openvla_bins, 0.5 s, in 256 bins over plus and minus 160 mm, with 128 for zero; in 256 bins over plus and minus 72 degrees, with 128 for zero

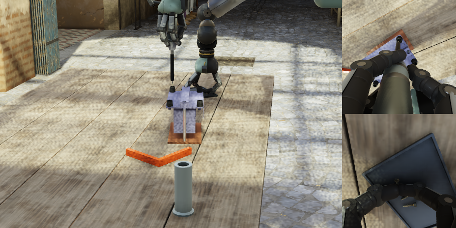R 139 -82 2198, 1 96 30, -100 -2 9, 0, tips 0 -8 129, 23 92 138, 0 4 131, -23 92 138. L 6 -230 1752, 0 96 27, 66 -20 72, 24, tips 0 18 144, 23 0 145, 0 -24 146, -23 3 143. Camera 568, -1 -96 -29

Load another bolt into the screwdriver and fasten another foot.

128 128 128 128 128 128 0 128 128 128 128 128 128 128 128 128 128 128 128 130 126 126 128 128 128 18 128 128 128 128 128 128 128 128 128 128 128 128
